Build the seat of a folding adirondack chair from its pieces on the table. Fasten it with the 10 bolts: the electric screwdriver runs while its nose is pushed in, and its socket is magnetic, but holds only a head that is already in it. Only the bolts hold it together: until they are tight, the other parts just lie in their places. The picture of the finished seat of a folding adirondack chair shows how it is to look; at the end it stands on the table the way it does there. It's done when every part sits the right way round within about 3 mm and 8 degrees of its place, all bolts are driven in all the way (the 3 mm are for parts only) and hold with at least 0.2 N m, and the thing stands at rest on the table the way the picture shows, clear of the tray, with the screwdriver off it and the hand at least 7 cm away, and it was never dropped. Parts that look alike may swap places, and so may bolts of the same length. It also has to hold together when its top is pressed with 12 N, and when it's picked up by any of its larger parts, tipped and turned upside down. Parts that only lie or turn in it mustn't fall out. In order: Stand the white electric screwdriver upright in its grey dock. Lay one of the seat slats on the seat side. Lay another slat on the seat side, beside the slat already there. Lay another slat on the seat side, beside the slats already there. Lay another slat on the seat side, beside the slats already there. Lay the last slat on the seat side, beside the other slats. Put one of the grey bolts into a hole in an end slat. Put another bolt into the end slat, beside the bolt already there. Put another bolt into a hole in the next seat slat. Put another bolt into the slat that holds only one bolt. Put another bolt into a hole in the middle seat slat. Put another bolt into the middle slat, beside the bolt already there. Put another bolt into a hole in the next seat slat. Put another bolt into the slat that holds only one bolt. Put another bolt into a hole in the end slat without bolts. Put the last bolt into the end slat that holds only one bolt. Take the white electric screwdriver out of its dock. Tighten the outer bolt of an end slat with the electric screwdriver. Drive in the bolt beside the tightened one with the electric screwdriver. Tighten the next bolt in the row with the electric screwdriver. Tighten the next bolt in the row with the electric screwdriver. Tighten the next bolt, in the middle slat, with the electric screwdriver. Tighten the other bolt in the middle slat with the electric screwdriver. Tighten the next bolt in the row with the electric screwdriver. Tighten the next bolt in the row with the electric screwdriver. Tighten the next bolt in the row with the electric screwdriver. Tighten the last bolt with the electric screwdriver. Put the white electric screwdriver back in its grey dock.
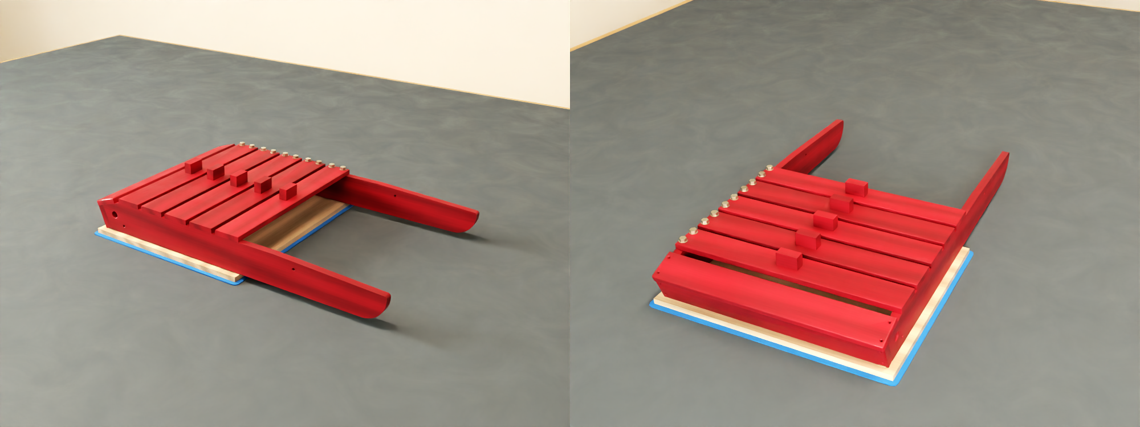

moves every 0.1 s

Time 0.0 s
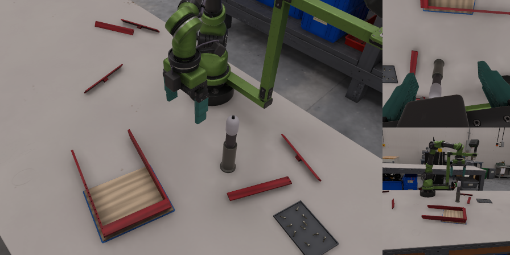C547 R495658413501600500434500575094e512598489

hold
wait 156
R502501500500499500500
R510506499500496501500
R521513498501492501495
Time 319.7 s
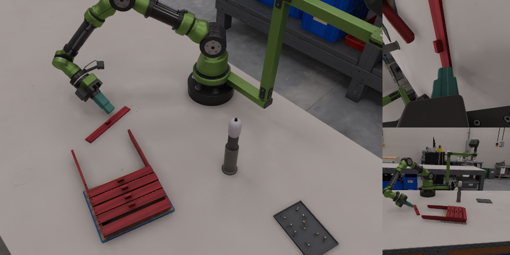C547 R431722478567558455451581532000e448636512

R497480501500497503510
R498482499499491508500
R500486497499484514517
R501491495499478518500
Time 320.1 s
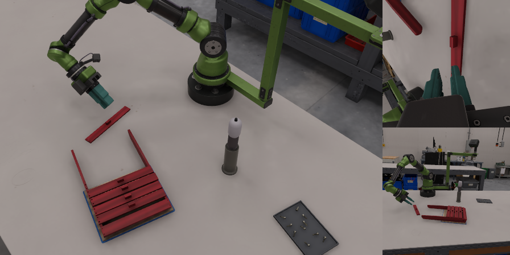C547 R430714478564568465435572522017e453629510

R501495494498475520506
R501498494498474521500
R500499494498474521507
R499499494497474520500
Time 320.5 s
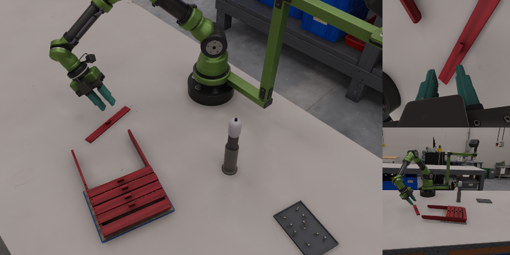C547 R430714475550586486413548489030e460620505

R498499493497473519506
R498499492498473518500
R499500492498473518500
R499500492497473518500
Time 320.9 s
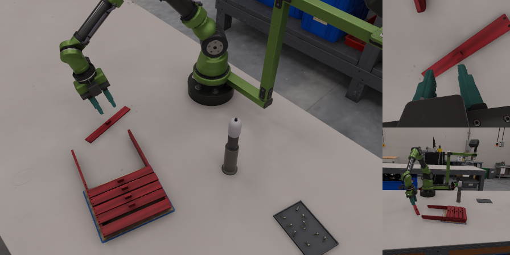C547 R430714472527596498415523452036e468613502

R498500492497473517500
R499502492497474517500
R500503492498477515505
R500502494499482511500
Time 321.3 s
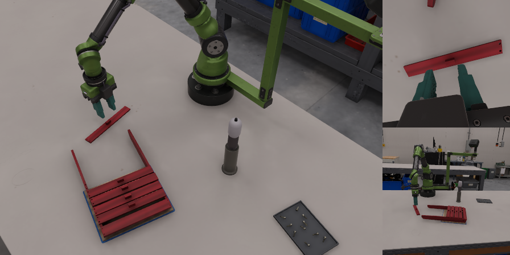C547 R429714468504600501435503424036e476607501

R499501496499489506500
hold
R500501500500499501505
R500500500500500500497
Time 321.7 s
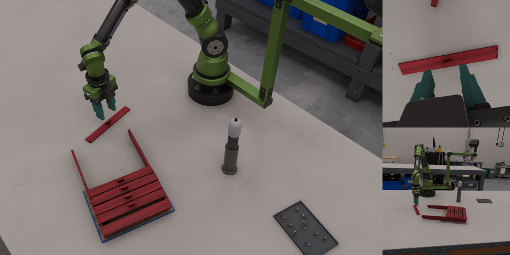C547 R429715468500600500441500419041e477606501

R500500500
hold
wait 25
R500500500500500500495
R500506500
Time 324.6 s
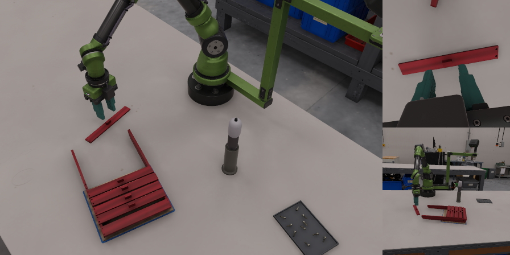C547 R429715468500600500441500419038e477606501

R500514500500499501494
R499517500
R499516498
R500515498
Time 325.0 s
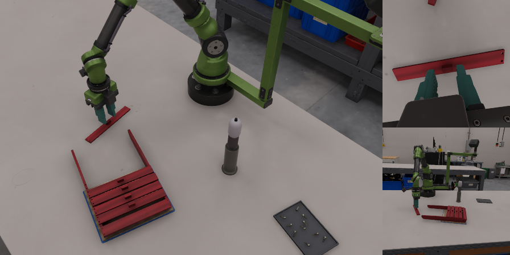C547 R429721467500600500441500419032e474609500

R500513499
R499509500
hold
hold
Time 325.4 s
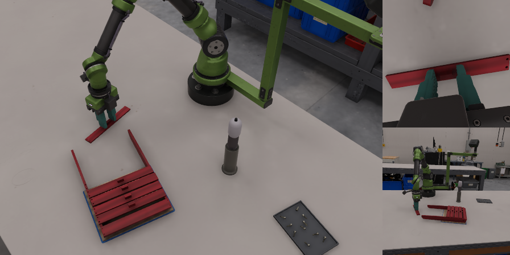C547 R429725467500600500441500419032e471611499

R500500500500500500468
hold
hold
hold
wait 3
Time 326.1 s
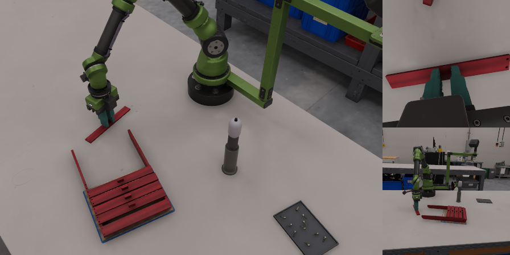C547 R429725467500600500441500419017e471611499

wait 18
R500492499
R500481499
R501467496500501500500
R503458492500502500500
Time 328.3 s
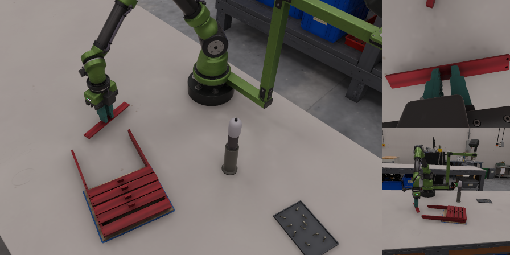C547 R429717466499600500441500419017e476607500

R506465479500505500500
R510480463500508499500
R513487454500510499500
R514487453500511500500
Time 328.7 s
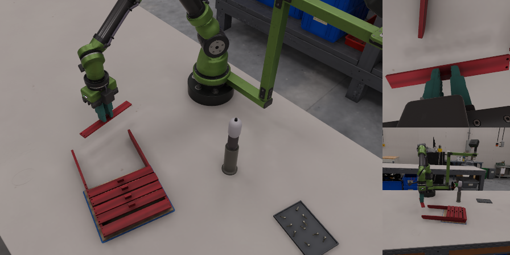C547 R433706453500600500433500426017e481605496

R515487452500512500500
R516488451500512500500
R515491450500512500500
R512496450500512500500
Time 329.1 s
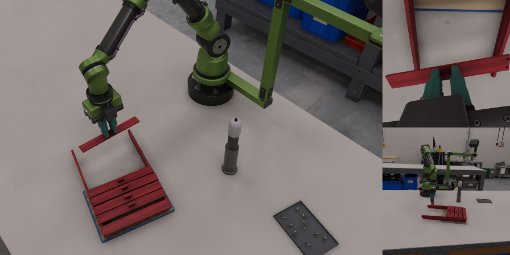C547 R439701431500600501421501439017e481608486

R512504451499511500500
R512512452499511500500
R510518461499509500500
R506521473500506501500
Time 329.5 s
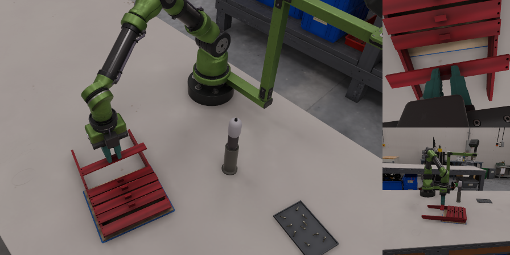C547 R444705412501600501412501453017e478616473

R502521486500503501500
R501521496
R500515500
hold
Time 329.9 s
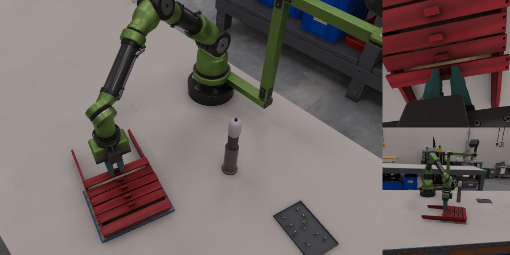C547 R445713408500600501411500455017e476620469

hold
hold
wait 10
R500501501
R501503502
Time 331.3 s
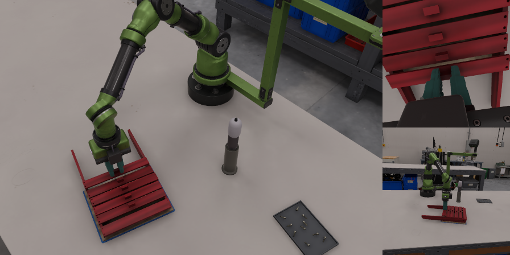C547 R445714409500600501411500455017e476620469

R501504501
R500503500
R500502500
R500502500
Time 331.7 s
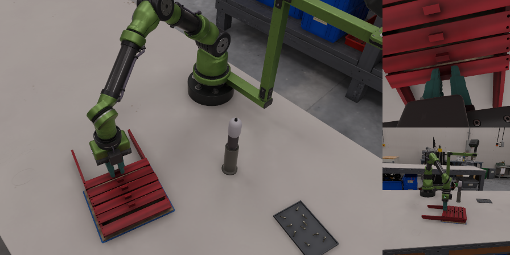C547 R445715409500600501411500455017e476620469

R500502500
R500502500
hold
R500501500
hold
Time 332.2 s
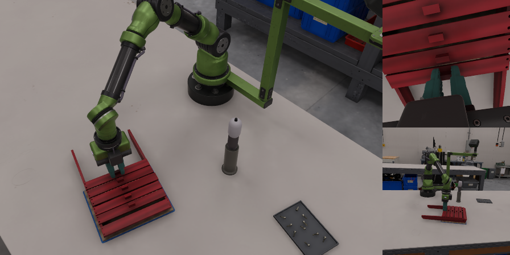C547 R445716409500600501411500455017e476620469

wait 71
R500501500500500499515
R500501500499500499513
hold
R500501500500500500500
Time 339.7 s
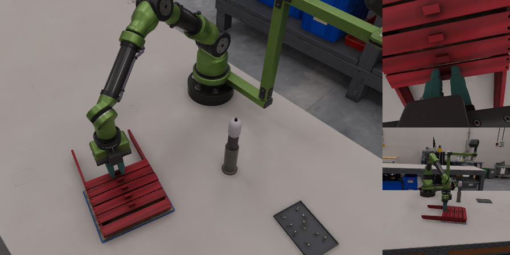C547 R445716409500600500411500455019e476620469

hold
hold
hold
R502493499
R505482499
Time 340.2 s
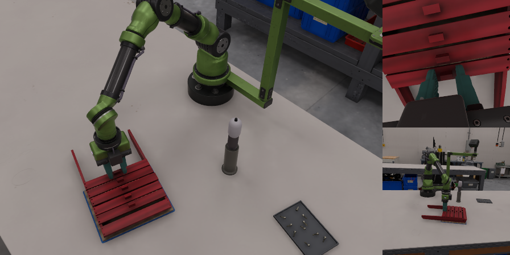C547 R445715409500600500411500455030e476620469

R514473497500501500500
R526469494499502500505
R537470492499502500500
R542472492499503499511
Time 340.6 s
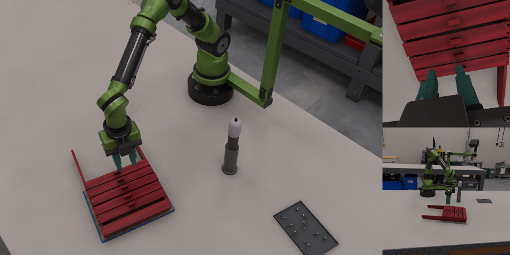C547 R456703406500600499410500457030e483613472

R546475491499503499500
R550477490499503499518
R551480490499503499500
R550483491499503499507
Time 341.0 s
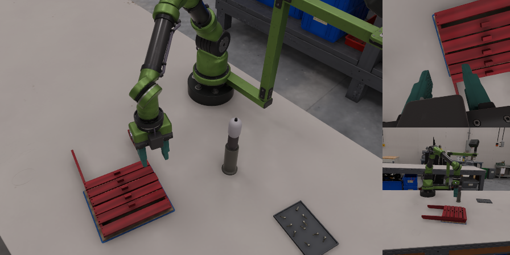C547 R477692402501600497408500461048e493608474

R550486491498503499500
R551489490498503499507
R551492488498503500500
R550494487498503500507
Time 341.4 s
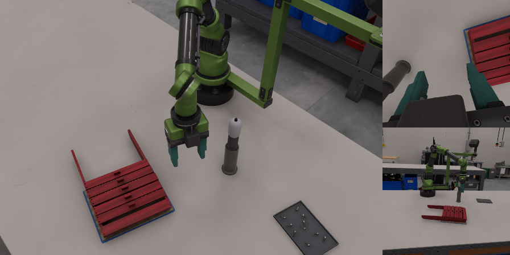C547 R499688398501600495406500465062e501605474

R550497488498503499500
R549500490499503499508
R550503491499503499500
R552506491498503499503
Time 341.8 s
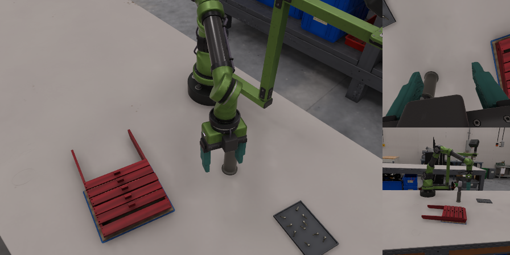C547 R520687393502600493405500470077e507606470

R553508491498503499500
R552508491498503499500
R551511490498503499500
R551514490498503499500
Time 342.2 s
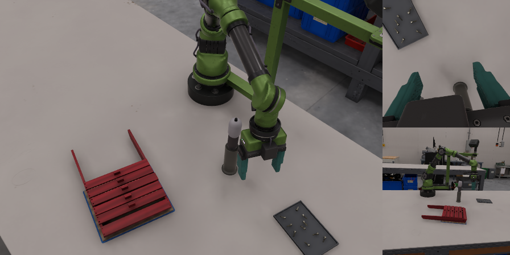C547 R543691389502599490403500475080e515610464

R550518491499503499500
R547521491498503499500
R541523492e517519481
R535524494498502499500e511521481
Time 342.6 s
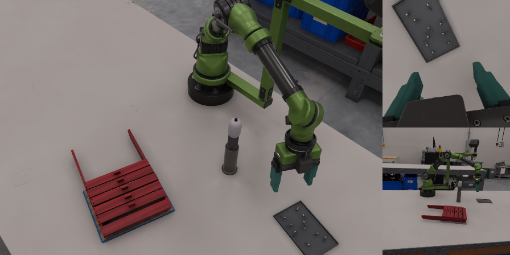C547 R563700385503599488402500478080e524618455

R527520495e506519483
R520512496499501499500
R511505497
hold
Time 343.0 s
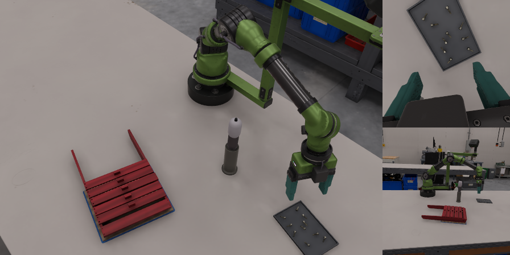C547 R572706384503599487402501481080e527623450

R500501500
hold
R500500500
hold
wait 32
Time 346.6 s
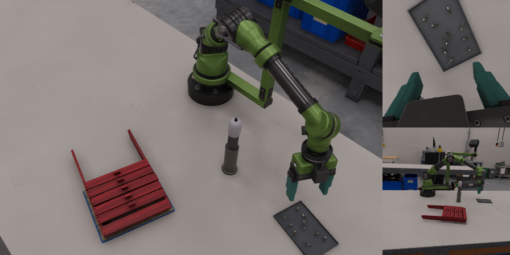C547 R572706384503599487402501480080e527624450

R500501499500503500491e499502498
R498504498500510500500e498504496
R497507498500516500470
R496507497500518500500e501505496
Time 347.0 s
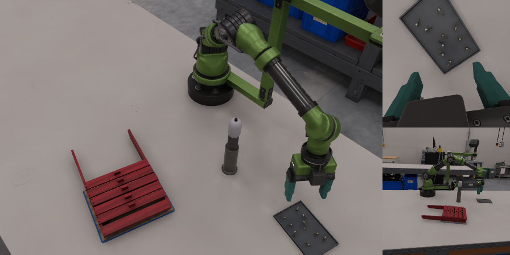C547 R571708383501599487400501497076e527625449

R497507497500519500460
R496507497500519500460e501506496
R497507498500519500460
R497507499500519500472e499507495
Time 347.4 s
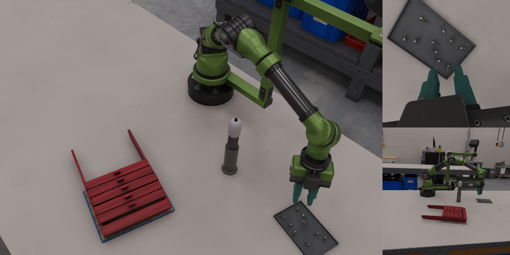C547 R570711382497599487403500525018e528627448

R498508499500520501500e499509493
R497510498500522500500
R498513498500519500500e501510493
R498518499500510500500
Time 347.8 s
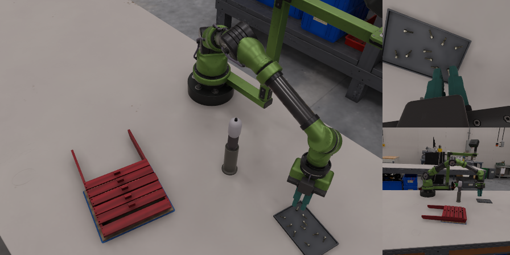C547 R569716381493599489414500552012e528631445

R499518500
R499510500
hold
hold
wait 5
